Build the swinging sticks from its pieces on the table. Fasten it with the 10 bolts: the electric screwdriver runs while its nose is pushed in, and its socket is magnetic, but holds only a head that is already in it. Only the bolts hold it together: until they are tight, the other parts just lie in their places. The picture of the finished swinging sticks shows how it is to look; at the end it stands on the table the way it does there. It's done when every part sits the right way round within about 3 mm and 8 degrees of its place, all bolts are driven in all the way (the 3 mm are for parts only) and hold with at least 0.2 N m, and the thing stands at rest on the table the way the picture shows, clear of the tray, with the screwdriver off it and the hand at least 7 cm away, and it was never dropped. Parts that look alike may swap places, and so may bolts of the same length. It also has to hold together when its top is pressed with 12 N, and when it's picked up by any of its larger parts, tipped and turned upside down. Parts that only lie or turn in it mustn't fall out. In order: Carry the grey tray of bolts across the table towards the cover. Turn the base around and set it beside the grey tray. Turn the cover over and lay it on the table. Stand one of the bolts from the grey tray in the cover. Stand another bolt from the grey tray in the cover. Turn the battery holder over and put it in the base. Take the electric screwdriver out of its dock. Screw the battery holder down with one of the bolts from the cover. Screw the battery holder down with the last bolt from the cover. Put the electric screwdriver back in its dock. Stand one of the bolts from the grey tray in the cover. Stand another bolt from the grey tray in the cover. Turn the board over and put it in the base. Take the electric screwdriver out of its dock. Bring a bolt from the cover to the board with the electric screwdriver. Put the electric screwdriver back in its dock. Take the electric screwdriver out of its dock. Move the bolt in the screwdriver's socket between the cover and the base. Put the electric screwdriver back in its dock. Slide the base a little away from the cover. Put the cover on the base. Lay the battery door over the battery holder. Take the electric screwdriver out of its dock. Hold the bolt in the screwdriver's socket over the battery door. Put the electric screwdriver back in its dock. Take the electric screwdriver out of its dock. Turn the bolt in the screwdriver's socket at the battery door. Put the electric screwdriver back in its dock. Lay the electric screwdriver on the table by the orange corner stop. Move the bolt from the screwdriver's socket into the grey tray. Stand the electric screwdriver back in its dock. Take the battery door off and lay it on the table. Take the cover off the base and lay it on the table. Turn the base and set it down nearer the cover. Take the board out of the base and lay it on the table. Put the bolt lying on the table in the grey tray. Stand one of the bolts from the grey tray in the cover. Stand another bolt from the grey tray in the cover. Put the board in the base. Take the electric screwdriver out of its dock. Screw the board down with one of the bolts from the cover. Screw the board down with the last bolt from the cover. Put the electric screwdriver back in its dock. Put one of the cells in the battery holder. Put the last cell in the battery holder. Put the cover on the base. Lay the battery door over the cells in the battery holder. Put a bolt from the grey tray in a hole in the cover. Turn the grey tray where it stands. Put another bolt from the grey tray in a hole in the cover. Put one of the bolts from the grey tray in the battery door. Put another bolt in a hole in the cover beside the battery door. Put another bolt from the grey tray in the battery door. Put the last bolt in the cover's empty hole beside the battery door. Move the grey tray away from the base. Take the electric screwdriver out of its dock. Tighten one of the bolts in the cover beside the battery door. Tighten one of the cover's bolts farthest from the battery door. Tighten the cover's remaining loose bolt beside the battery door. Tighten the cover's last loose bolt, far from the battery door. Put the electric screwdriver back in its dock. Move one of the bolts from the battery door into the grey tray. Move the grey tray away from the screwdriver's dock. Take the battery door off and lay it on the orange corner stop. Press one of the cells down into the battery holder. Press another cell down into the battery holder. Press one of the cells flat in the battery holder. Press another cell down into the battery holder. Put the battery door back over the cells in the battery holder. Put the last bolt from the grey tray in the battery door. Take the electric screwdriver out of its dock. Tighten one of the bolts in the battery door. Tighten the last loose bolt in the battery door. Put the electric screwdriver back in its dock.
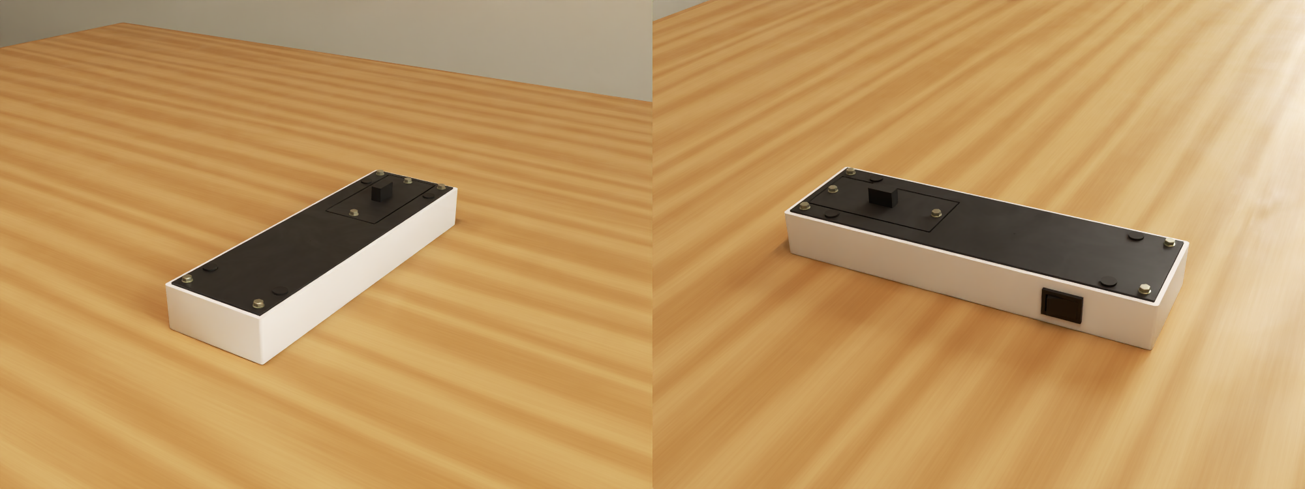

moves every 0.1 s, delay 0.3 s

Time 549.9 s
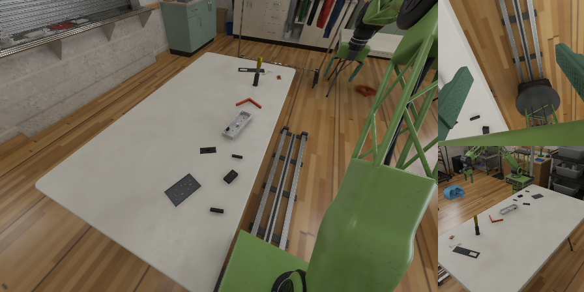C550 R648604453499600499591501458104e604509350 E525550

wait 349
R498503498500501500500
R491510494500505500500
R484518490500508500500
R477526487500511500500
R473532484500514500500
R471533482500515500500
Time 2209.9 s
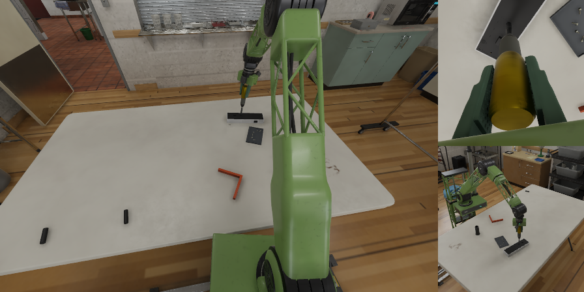C548 R537641484490599491572501431034e545518390 E502548

hold
R500501500
R499501500
hold
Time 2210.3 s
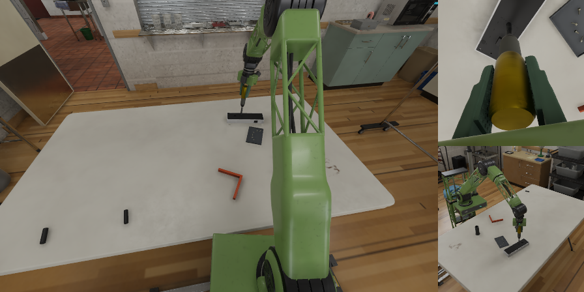C548 R537641484490599491572501431034e545518390 E502548

hold
hold
hold
hold
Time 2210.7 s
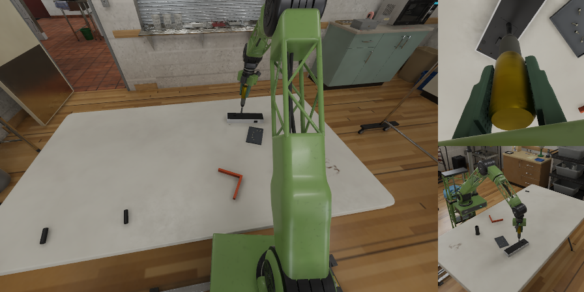C548 R537641484490599491572501431034e545518389 E502548

hold
hold
R500501500
hold
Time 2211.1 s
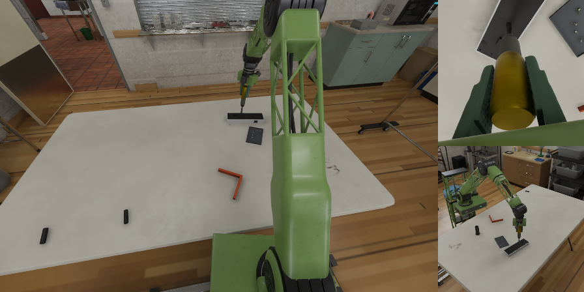C548 R537641484490599491572501431034e545518390 E502548

R500502500
R500501500499500499500
R500500500
hold
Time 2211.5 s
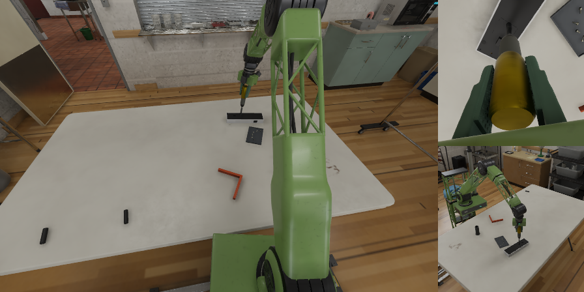C548 R537641484489599492572502431034e546518389 E502548

hold
R500501500500502500500
R500501501500507500500
R501500501500508500500
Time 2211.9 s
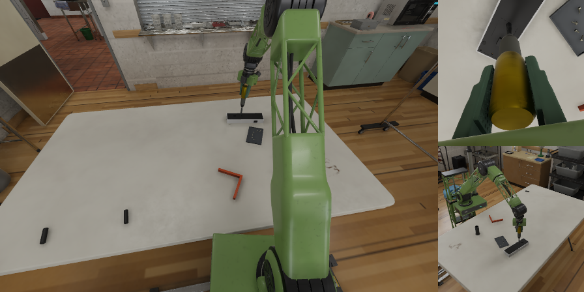C548 R537641484490599491572501431034e545518390 E502548

hold
hold
R500500500500501499500
R500499500
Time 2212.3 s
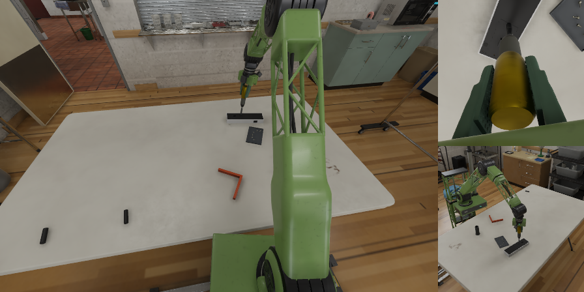C548 R537641484488599491566501425034e546518390 E502548

R500497500
hold
hold
hold
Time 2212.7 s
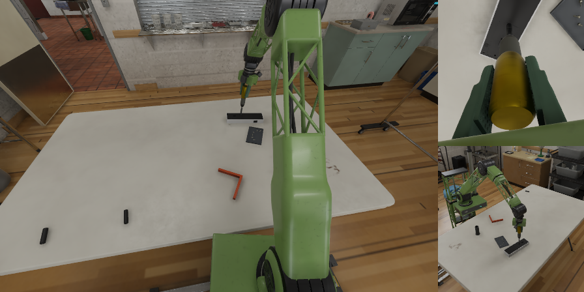C548 R537641484489599491566501425034e546518389 E502548

hold
R500498500
hold
hold
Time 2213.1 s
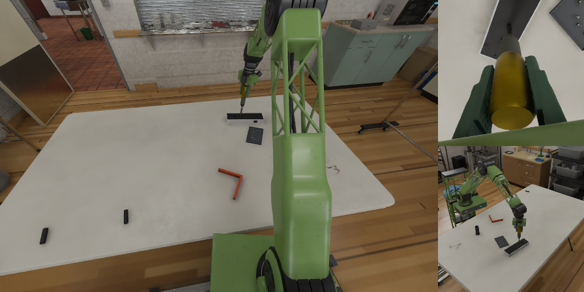C548 R537641484489599491566501425034e546518389 E502548

hold
hold
hold
hold
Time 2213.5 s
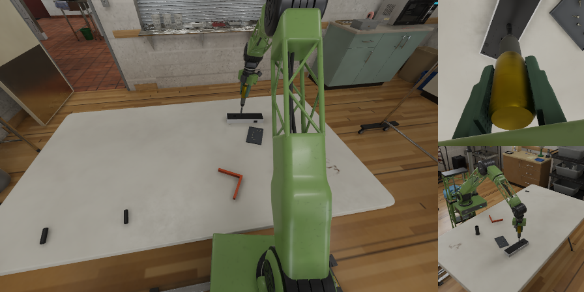C548 R537641484489599491566501425034e546518389 E502548

hold
hold
hold
hold
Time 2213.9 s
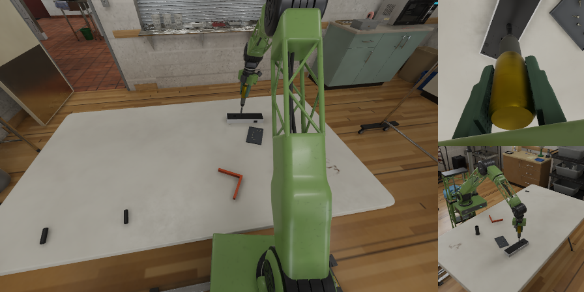C548 R537641484489599491566501425034e546518389 E502548

hold
hold
hold
hold
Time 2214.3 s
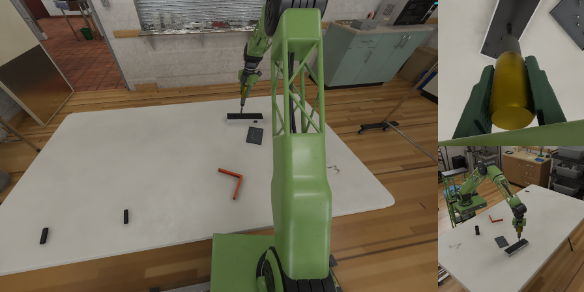C548 R537641484489599491566501425034e546518389 E502548

hold
hold
hold
hold
